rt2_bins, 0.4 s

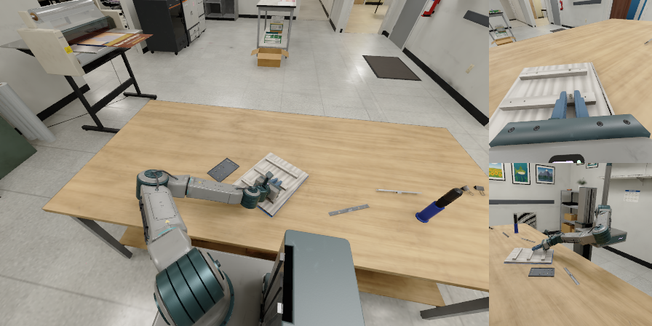R -117 -522 44, -48 -77 -42, -85 53 0, 14. Base. Head -80 47. Camera -63 71 785, 12 -67 -73, -98 -17 0

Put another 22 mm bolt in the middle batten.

0 131 132 141 127 127 126 222 128 128 128 128 128
